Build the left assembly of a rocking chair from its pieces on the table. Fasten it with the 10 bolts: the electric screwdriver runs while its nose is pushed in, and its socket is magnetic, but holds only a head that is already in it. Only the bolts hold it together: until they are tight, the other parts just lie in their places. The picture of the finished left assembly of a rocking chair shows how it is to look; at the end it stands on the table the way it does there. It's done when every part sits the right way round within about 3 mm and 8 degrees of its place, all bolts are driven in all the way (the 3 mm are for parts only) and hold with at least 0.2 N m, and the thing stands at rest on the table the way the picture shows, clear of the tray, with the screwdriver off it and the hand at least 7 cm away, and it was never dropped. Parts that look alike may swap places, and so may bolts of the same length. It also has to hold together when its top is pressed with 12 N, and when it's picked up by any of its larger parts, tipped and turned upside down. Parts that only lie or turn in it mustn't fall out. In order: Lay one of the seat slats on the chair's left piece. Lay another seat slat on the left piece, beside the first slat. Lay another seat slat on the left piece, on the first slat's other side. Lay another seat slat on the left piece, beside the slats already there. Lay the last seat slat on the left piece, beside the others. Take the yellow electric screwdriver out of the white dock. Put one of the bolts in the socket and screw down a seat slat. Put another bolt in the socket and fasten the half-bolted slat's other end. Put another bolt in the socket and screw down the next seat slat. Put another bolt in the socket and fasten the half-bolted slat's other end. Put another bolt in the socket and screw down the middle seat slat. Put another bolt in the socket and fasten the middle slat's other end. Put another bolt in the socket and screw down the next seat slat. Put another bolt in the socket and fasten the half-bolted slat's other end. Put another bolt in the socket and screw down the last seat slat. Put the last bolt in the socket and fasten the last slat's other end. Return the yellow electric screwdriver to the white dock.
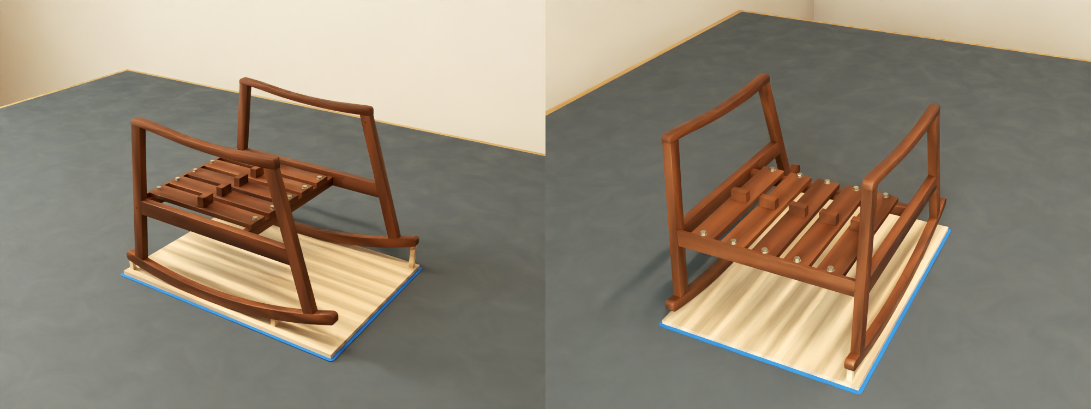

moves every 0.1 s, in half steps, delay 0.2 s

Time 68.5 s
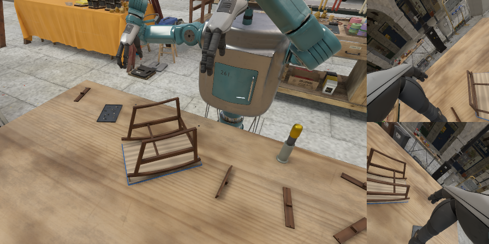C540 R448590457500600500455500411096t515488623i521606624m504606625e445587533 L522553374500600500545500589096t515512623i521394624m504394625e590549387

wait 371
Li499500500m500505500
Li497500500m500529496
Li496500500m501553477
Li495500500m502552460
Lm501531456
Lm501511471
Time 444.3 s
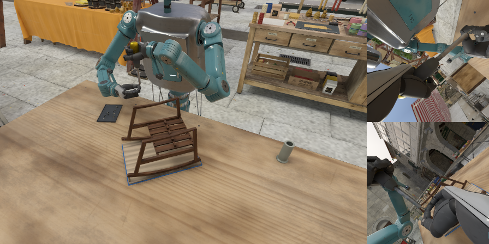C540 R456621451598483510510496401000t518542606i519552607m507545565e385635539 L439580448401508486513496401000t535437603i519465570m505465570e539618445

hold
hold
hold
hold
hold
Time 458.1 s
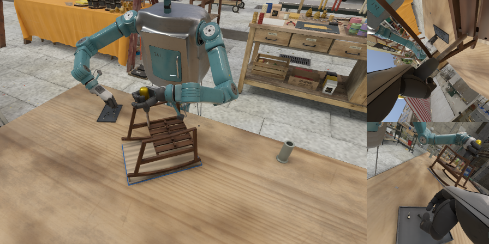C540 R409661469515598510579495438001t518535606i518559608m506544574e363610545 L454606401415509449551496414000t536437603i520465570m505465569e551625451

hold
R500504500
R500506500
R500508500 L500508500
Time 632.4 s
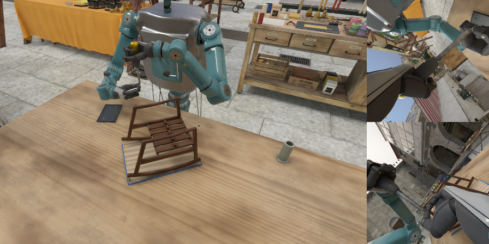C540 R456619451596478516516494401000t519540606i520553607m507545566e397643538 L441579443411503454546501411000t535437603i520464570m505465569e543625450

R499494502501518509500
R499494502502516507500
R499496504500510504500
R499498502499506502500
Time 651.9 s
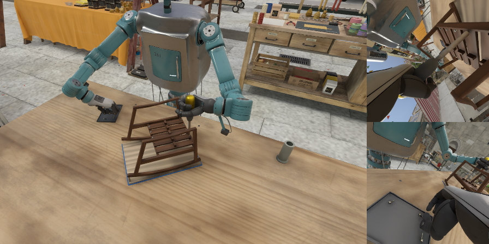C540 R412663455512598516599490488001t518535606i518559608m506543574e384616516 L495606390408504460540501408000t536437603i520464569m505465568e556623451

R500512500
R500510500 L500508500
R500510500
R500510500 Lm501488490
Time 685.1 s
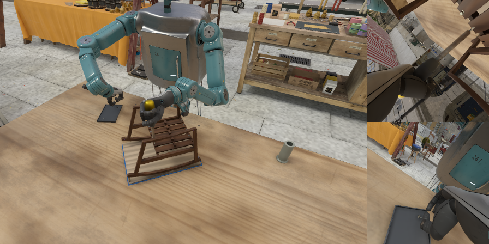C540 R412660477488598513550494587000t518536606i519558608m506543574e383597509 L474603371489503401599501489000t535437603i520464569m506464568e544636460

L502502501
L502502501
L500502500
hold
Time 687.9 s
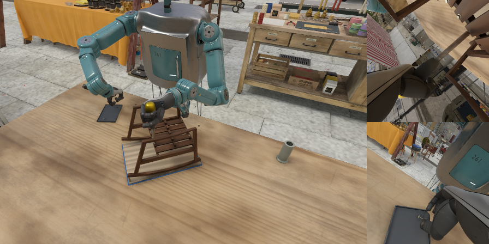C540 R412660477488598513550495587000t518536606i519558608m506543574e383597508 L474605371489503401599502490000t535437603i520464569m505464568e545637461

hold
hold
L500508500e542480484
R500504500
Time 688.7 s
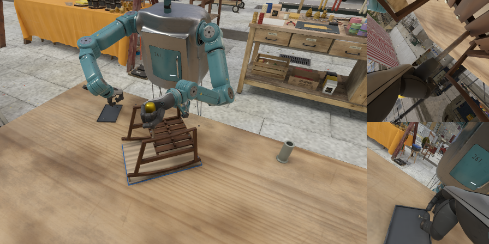C540 R412662477488598513550494587000t518536606i519558608m506543574e383598509 L474605371490503401599502490000t535437603i520464569m505464568e550634459

R501512498
R500512500 Li503490486
R500512500 L500510500
R500512500
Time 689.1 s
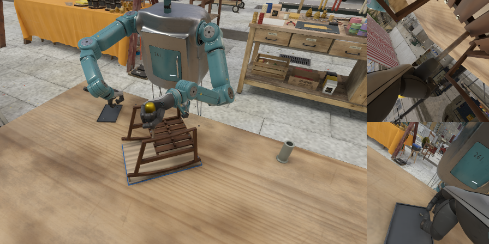C540 R412664477488598513550494587000t518536606i519558608m506543574e384599508 L474606371490503401599502490000t535437603i520464569m505464568e550634459

R501510498
R500510500 Li502490486
R502510501
R502510501
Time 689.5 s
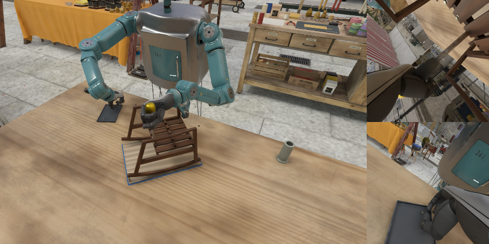C540 R412666477488598513550494587000t518536606i519558608m506543574e384600508 L475606371489503401599502490000t535437603i520464569m505465568e550634459

R500510500 L498510499
R498510499
R498510499
R500508500
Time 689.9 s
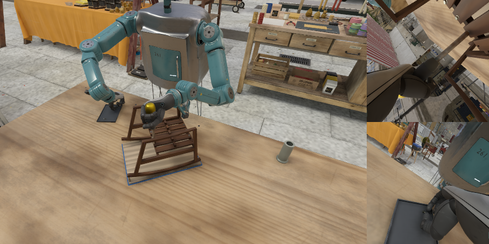C540 R412669477488598513550494587000t518536606i519558608m506543574e385601508 L474606370490503401599502490000t535437603i520464569m505464568e550634459

R501506498
R500500500
R500500500t500499501
hold
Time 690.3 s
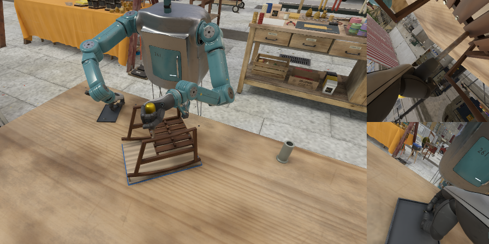C540 R412669477488598513550494587000t518536606i519558608m506543574e385602508 L474606371489503401599502490000t535437603i520464569m505465568e550634459

L499508502
hold
hold
hold
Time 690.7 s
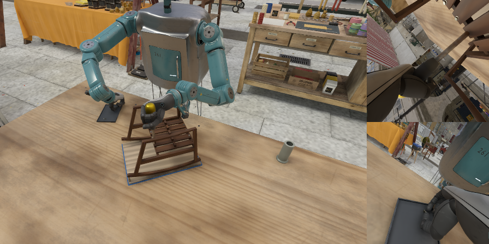C540 R412669477488598513550495587000t518536606i519558608m506543574e385602508 L475606371489503401599502490000t535437603i520464569m505465568e550634459

R501504498 L498510499
Rt500500499i500499500
Rt500502499i500497499m500500499
Rt500505498i501495497m500500497
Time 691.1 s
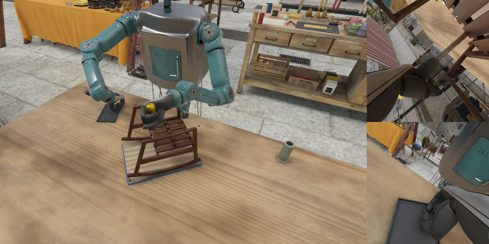C540 R412669477487598513550495587000t518536606i519558608m506543574e385602508 L475606371490503401599502490000t535437603i520464569m505465568e550635459

R500504500i501495497 Li502490487
R500504500m500500497 L500510500
Ri500498500m500500497
Rt500502500m500500497
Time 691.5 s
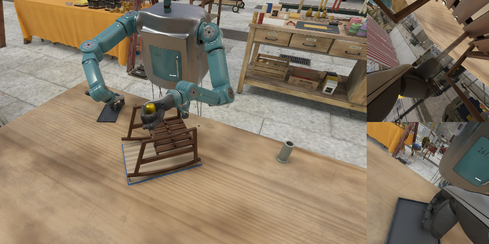C540 R412670477488598513550495587000t518540604i519554605m506543571e385602508 L475606371489503401599502490000t535437603i520464569m505465568e550634459

Ri500497500m500500497 L497510501m500488491
Rt500503499m500500497
Rt500504499i501497499m500500497
Rm500500497 L498510499
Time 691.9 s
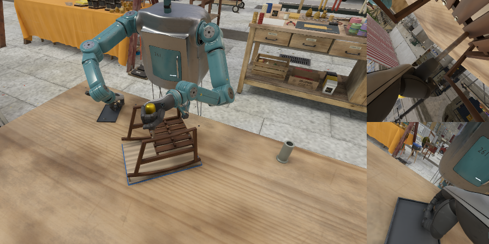C540 R413669477487598513550495587000t518540605i519553606m507543567e385602508 L475606371490503401599502490000t535437603i520464570m505464569e550635459

Ri501496498m500500497
Rm500501498
Lm501489490
R500502500m500501499
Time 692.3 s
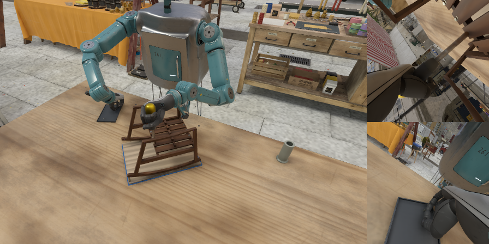C540 R413669477487598513550495587000t518540605i520553607m507544564e385602508 L474607371490503401599502490000t535437603i520464570m505464569e550635459

Li501490486
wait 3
Li502490486
R500500500t500502499i500497498
R499492497t500501500i500498499 L500504500m500489490
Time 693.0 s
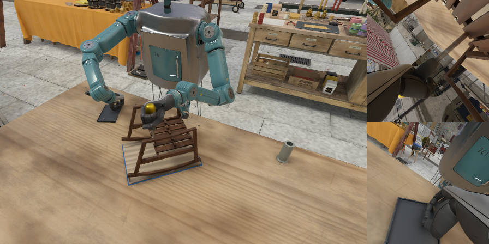C540 R413669477487598513550495587000t518540605i520553607m507545563e385602508 L474607371489503401599502490000t535437603i519464569m506464568e550635459

R499484497i500499499 L499500502
R499480497t500499501m500500503 L499496502
R500484500m500499504 L497492501
R500488500i500499500m500499505 L498484499
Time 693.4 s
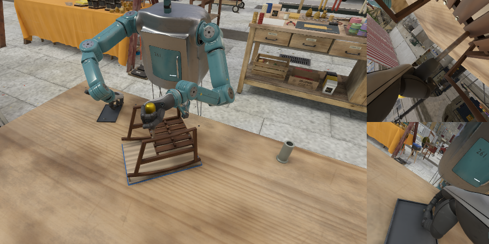C540 R412667477488598513550495587000t518540605i519553607m507545563e384601508 L475606371490503401599502490000t535437603i519464570m505464568e550634459

R499490502t500501500 L500478500i502490486
Ri500500501m500500502 L502478501
R500498500 L500492500
Rm500500501
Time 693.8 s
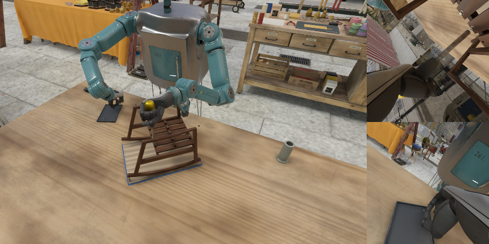C540 R412665477487598513550495587000t518539606i519553607m507544568e384600509 L474603371489502401599502489000t535437603i520464569m505464568e550633458

L500498500
hold
hold
hold
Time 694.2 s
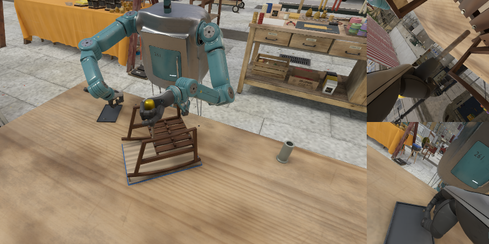C540 R412665477488598513550494587000t518540606i519553607m507544569e384600508 L474602371489503401599502489000t535437603i520464569m505464568e550633457

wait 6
Li503490486
hold
Lm500489489
Li502490486
hold
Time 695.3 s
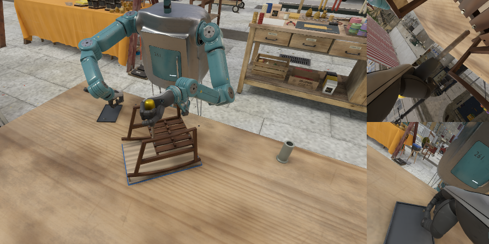C540 R412665477488598513550494587000t518540606i519553607m507544569e384600508 L474602370489503401599502490000t536437603i520464569m506465568e550633457

hold
hold
Lm500489490
hold
hold
hold
hold
hold
Li501490486
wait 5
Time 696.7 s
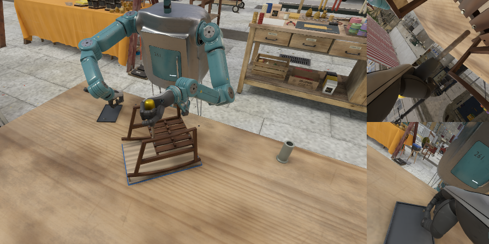C540 R412665477488598513550494587000t518540606i519553607m507544569e384600508 L474602370489503401599502490000t535437603i520464569m505465568e550633457

Li502490486
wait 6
R502496501t500502499i500498499 L500498500
R506484502501506503500m500500499 L500492500
R510470502502512507500t500503499m500500498 L499486502
R516464502507520511500 L499482502
R520464503511526515500m500501498 L500480500
R523468502513528516500 L499478502m500488491
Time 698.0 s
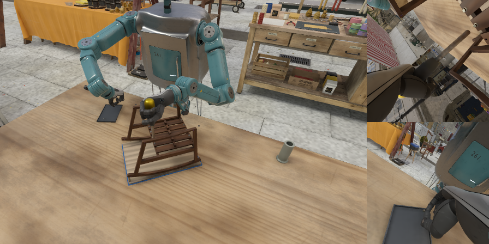C540 R414660477485598515555495583000t518540606i519553608m507544568e383598508 L474601371489503401599502489000t535437603i520464569m505465568e549632456

R521472501514528514500i501497499 L498474506
R519476501516530514500m500500499e511488489 L495470513502502501500
R515480501516530514500 L493468519500504500500
R513484500517530513500 L491470524500504500500
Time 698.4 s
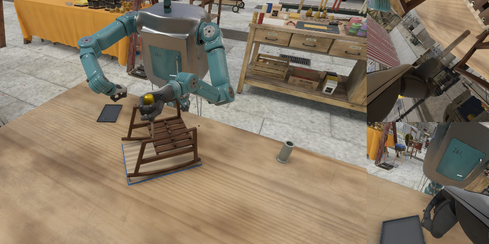C540 R418654478479594528571495570000t518540606i519553608m507545566e385596506 L474596371489503401599502489000t535437603i520464569m505464569e549630455

R511484500517530511500 L490468528500504500500m500489490
R511486498517530511500 L486470531502506501500
R511486498518528509500 L486474533502508501500
R509486499519528507500 L486476531500508500500
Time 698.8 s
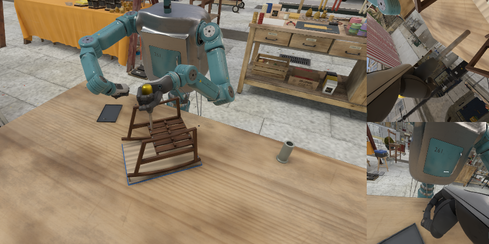C540 R421650478479587545585495552000t518540606i520553608m507544565e387596504 L472589377486502401599502486000t535437603i520464569m505464569e548629453

R508488501519530507500 L486476531500508500500e493496497
R506488500519530507500 L486476531502508501500
R506488500519530507500 L487476536502510501500
R506490500519528505500 L487480536501510498500
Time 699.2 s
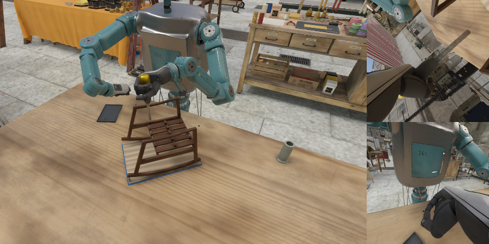C540 R423647479485579560595494531000t518540606i520553608m507544565e388596504 L468584384480502402598502480000t535437603i520464569m505464568e547628452

R506490500521528501500 L487482536501512498500
R504490500521530501500 L487482536502512501500m501489490
R504490500521530501500e488504508 L487482536502512501500
R504492501521530501500 L484484537500514500500
